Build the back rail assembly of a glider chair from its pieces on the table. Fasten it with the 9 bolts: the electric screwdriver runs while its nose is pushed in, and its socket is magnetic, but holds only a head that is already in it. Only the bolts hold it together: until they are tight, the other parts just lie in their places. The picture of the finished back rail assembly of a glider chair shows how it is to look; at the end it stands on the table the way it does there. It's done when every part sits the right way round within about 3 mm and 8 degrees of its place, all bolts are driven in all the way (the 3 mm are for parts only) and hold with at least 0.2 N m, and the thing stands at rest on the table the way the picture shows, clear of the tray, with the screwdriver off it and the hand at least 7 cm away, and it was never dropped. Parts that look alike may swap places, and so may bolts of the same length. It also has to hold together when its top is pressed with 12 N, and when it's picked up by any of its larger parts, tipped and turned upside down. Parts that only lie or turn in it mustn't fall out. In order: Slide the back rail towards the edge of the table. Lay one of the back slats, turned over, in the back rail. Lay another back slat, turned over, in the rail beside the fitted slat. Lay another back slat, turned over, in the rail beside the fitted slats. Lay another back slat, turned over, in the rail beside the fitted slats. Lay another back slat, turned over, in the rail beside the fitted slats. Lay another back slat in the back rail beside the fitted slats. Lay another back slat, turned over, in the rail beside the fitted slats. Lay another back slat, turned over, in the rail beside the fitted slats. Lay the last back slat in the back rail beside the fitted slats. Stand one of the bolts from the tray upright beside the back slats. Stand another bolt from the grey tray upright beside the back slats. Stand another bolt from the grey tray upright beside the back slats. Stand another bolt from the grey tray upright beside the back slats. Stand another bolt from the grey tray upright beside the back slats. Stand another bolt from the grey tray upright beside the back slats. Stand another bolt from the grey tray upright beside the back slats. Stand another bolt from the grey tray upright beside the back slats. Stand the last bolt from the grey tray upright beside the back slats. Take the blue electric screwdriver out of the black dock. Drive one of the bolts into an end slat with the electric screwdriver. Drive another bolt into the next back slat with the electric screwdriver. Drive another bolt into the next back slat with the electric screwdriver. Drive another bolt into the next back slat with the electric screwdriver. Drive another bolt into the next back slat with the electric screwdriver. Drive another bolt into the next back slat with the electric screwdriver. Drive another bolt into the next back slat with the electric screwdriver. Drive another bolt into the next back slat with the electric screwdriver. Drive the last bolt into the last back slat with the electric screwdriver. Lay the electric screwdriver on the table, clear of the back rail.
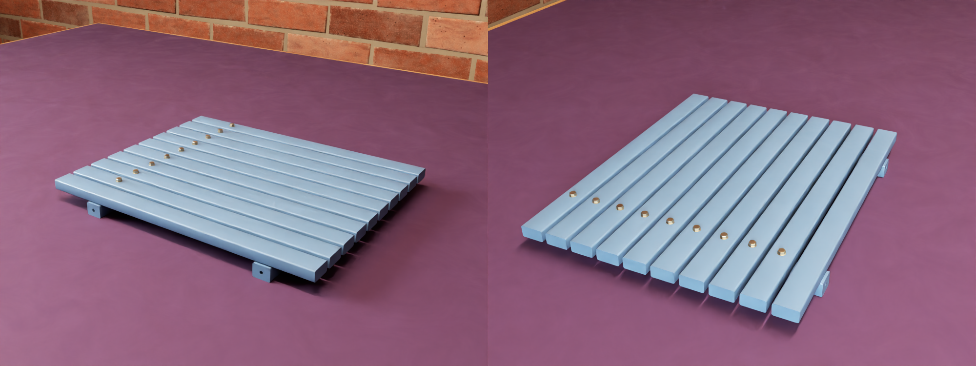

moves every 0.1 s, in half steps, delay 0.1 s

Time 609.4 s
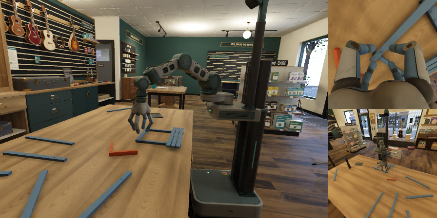C512 R469580489500600500598500479056t500462657i537500658m500537657r463500657e526484520

hold
hold
hold
hold
hold
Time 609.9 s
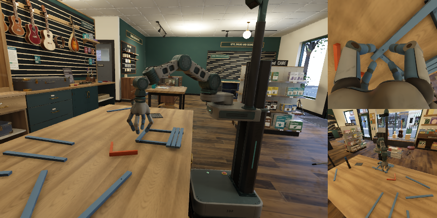C512 R469580488500600500598500481056t500462657i537500658m500537657r463500657e526485520

Ri501500500m500501500r499500501
Rt500491503i516500504m500510503r488500503
Rt500475505i544500503m500528505r461500504
Rt500455502i562500494m500543502r432500492
Rt500456497i567500479m500541498r430500480
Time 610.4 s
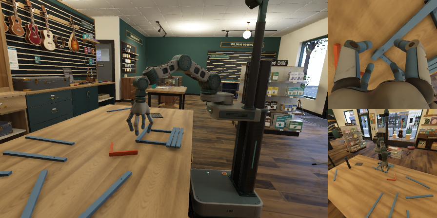C512 R469580488500600500598500481108t500436663i576500662m500562662r426500662e526485520

Ri541500483m500531495r452500478
Rt500488496i520500488
Ri512500490r491500492
Rr495500496
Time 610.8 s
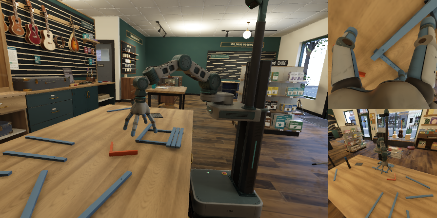C512 R469580488500600500598500481161t500407657i618500643m500592658r379500641e526484520

Rt500499500
hold
Rt500513500m500488500
R500502500t500513500
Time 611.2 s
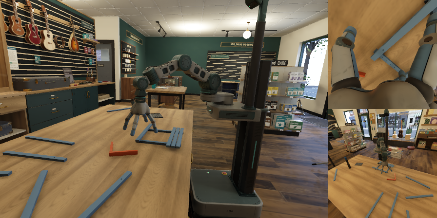C512 R469580488500600500598500481161t500410658i624500638m500590658r376500638e526484520

Rt500511500m500489500
Rt500511500m500490500
Rt500512500m500489500
Rt500511500m500490500
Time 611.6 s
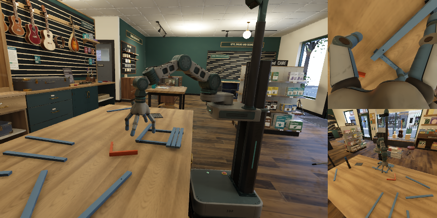C512 R469580488500600500598500481129t500427658i624500638m500575658r376500638e526485520

Rt500511500m500490500
Rt500511500m500490500
Rt500511500m500490500
Rt500512500m500490500
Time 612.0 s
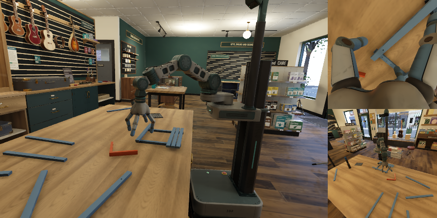C512 R469580488500600500598500481103t500441658i624500638m500563658r376500638e526485520

Rt500512500m500489500
Rt500512500m500489500
Rt500512500m500488500
Rt500513500m500487500
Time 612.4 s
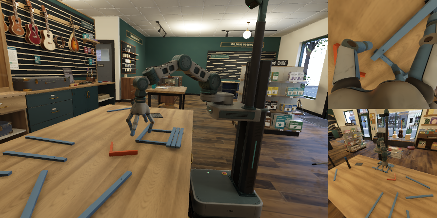C512 R469580488500600500598500481075t500456658i624500638m500550658r376500638e526485520

Rt500511499m500487499
Rt500506499m500486499
Rt500504499i500500501m500494498
Rt500510497i497500503m500486496r502500502
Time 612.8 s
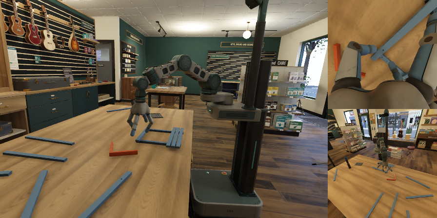C512 R469580488500600500598500481050t500467657i624500638m500536657r376500638e526485520

Rt500517494i493500506m500478491r506500505
Rt500516494m500477491r507500506
Rt500491504i503500497m500506504r498500498
hold
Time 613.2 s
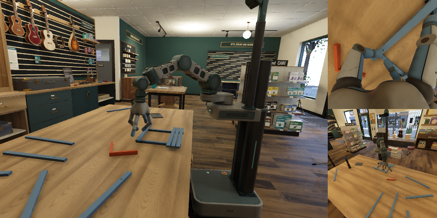C512 R469580488500600500598500481018t500480653i619500642m500517651r381500643e526485520

Rt500487505i505500496
Rt500496501
Rr499500499
hold
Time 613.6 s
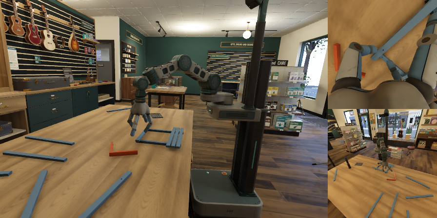C512 R469580488500600500598500481045t500468658i624500638m500532658r376500638e526485520

Rm500501500
R500502502
R500504502
R500506500
R500512500
R498520500500498500500
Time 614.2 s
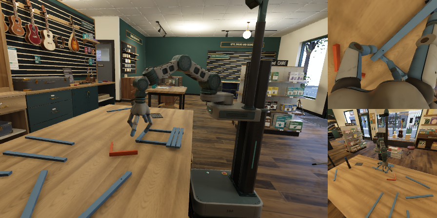C512 R469581488500600500598500481046t500468658i624500638m500532658r376500638e526486520

R498526502
R500532502
R500532500
R500526500
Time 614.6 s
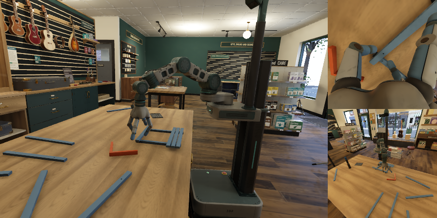C512 R469588488500600500598500482046t500468658i624500638m500532658r376500638e524489519

R500518500
R500510500
R500506500
hold
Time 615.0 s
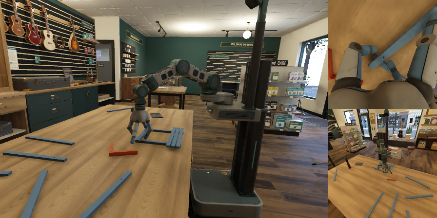C512 R469591488500600500598500482046t500468658i624500638m500532658r376500638e524491519

hold
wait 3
Rt500506500m500494500
R500498500
Rt500506500m500494500
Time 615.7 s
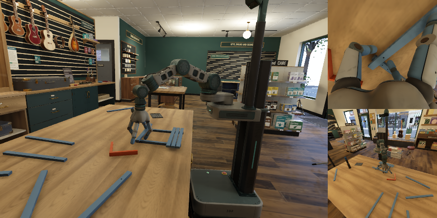C512 R469591488500600500598500482040t500471658i624500638m500530658r376500638e524491519

Rt500506500m500494500
Rt500506500m500494500
Rt500506500m500494500
Rt500506500m500494500
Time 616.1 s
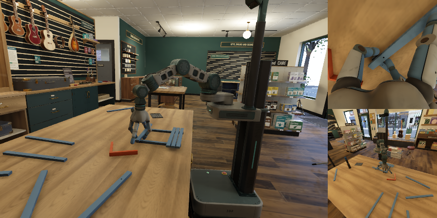C512 R469591488500600500598500482026t500478658i624500638m500523658r376500638e524491519

Rt500506500m500494500
Rt500506500m500494500
Rt500503498i499500501m500495498r501500501
Rt500503497i497500503m500494496r505500505
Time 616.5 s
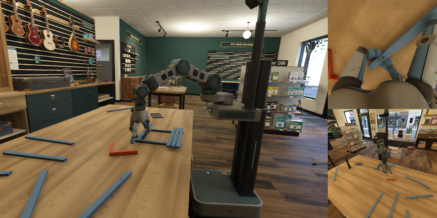C512 R469591488500600500598500482018t500483659i624500638m500519659r376500638e524491519

Ri495500504r507500506
Ri495500504m500495497r507500506
R500498500i496500504r504500503
Ri493500505r504500503
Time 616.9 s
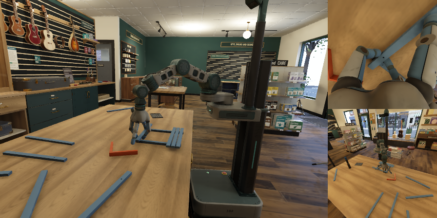C512 R469591488500600500598500482018t500482657i619500642m500519658r383500644e524491519

hold
Ri496500503r504500503
Ri495500504
hold
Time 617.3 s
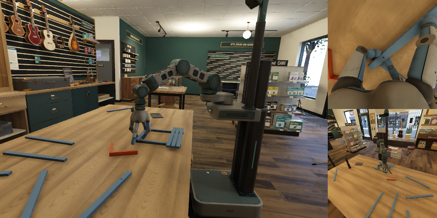C512 R469591488500600501598500482018t500482657i617500644m500519658r387500647e524491519

R500496500
R500490500i497500502
R500482500
R500470500
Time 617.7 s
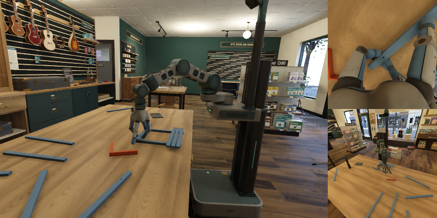C512 R469589488500600501598500482018t500482657i614500647m500519658r388500648e524490519

R499458504i498500501
R503450510
R504442517
R505436521
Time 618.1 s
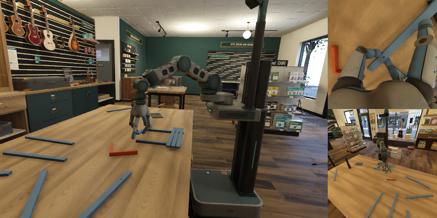C512 R469579490500600500598500482018t500482657i611500648m500519658r388500648e527482521

R504436527500500500500t500503499
R504436529e520456519
R505436533
R507438535
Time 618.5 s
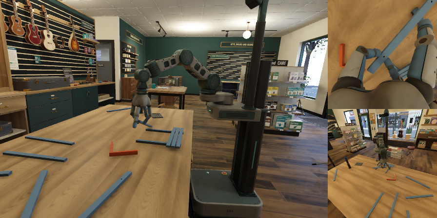C512 R470567495499600500598500482018t500482658i611500648m500519658r388500648e531472526

R508442542
R510444546
R510446546
R509450550
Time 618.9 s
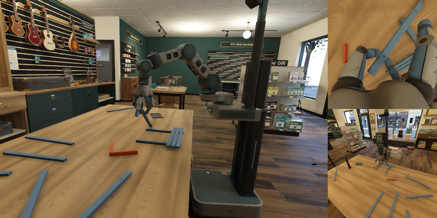C512 R472554504499600500598501482018t500482658i611500648m500519658r388500648e535464533

R509454554
R508456556
R508458558
R509464562e522480529
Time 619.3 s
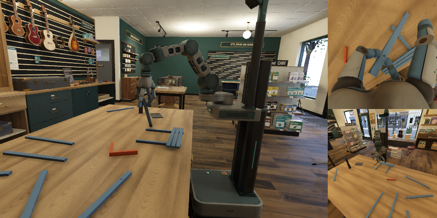C512 R474544515499600500598501482018t500482658i611500648m500519658r388500648e540458540

R513468564
R513472564
R513476568
R513480568
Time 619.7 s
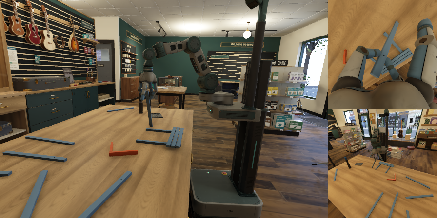C512 R476537529499600500598501482018t500482658i611500648m500519657r388500648e545454547

R513484566
R511490562
R510494558
R511498554
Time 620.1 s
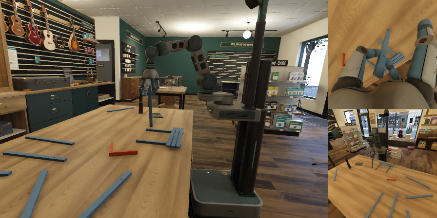C512 R479534543500600500598500482018t500482658i611500648m500519657r388500648e549451554

R509500552
R507500549
R507494539
R505490525
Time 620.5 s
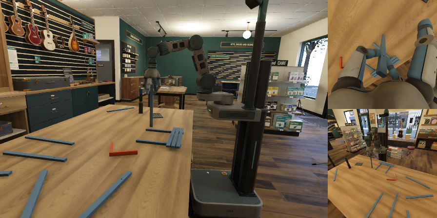C512 R481533554500600500598500482018t500482658i611500648m500519657r388500648e551450559

R502488512
R499488504500508500500
R500492502500524500500
R500498500500544500500e500500486
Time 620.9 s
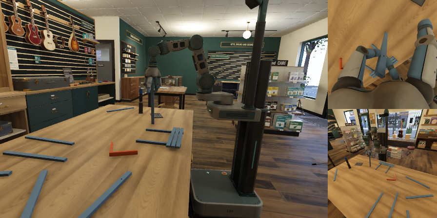C512 R481531556500600500597500477018t500482658i611500648m500519657r388500648e552449559

R500500500500566500500
R500498498500582500500
R500498500500592500500
R500500500500598500500
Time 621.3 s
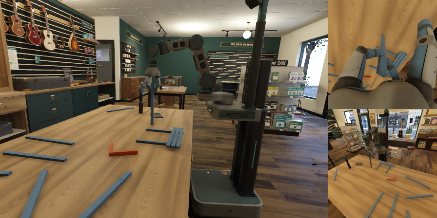C512 R481531556500600500573500432018t500482658i611500648m500519657r388500648e552450556

R500500498500600500500
R500500500500600500500
R500500500500600498500
R500500502500582498500
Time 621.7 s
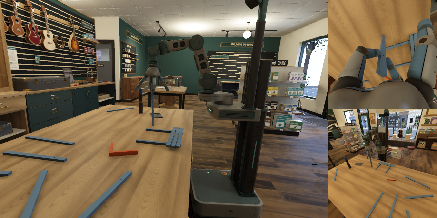C512 R481531556499600500508500400018t500482658i611500648m500519657r388500648e552450554

R500500500500542500500
hold
R500498500500500500500
R500498500500500500500
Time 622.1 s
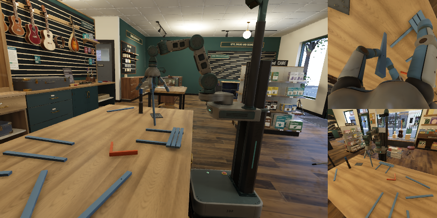C512 R481531556500600500480500402018t500482658i611500648m500519657r388500648e552450554

hold
R500500500
hold
hold
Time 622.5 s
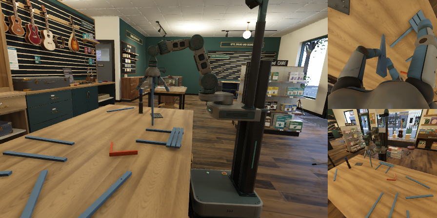C512 R481531556500600500479500402018t500482658i611500648m500519657r388500648e552450554

R500498502500520500500
R500498502500560500500
R500500500500590500500e500506486
R500500500500598500500
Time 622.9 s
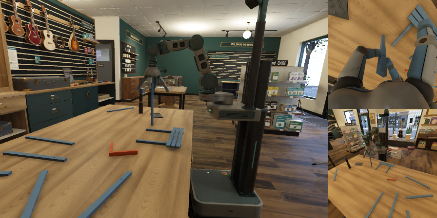C512 R481531556500600500452500412018t500482658i611500648m500519657r388500648e552451552

R502500500500598500500
R500498502500596500500
R500500500500590500500
R502500498500582500500
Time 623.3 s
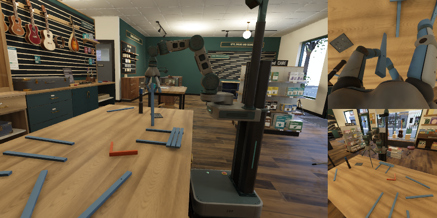C512 R481531557500600500406500465018t500482658i611500648m500519657r388500648e552452551

R502500500500572500500
R500498502500556500500
R500500502500536500500
R501504504500516500500
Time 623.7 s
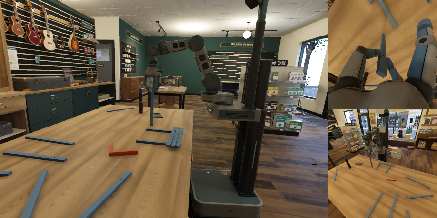C512 R482531557500600501401500513018t500482658i611500648m500519657r388500648e552452550

R502508500
R499512494500500500500
R495514479
R493510465
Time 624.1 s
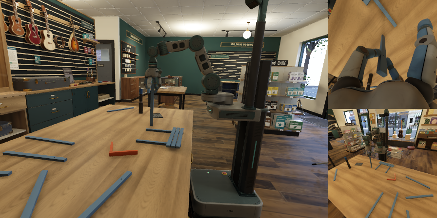C512 R482533556500600501402500517018t500482658i611500648m500519657r388500648e551452549

R491506452
R490508442
R489508436
R489510432
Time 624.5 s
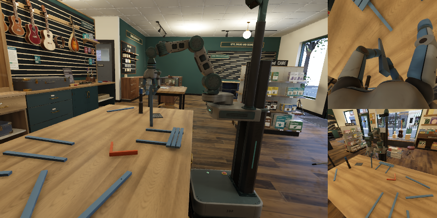C512 R480534545500600501402500517017t500483657i611500648m500518657r388500648e549454545

R487514432
R488518430
R487520432
R487524436e484522468
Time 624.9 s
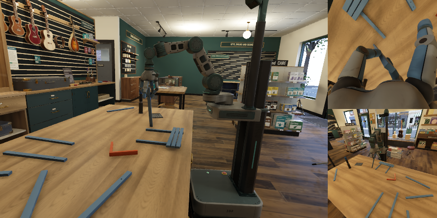C512 R477538530501600501402500517017t500483657i611500648m500518657r388500648e546457538

R486528439
R488532442
R490536442498500502500
R492540444
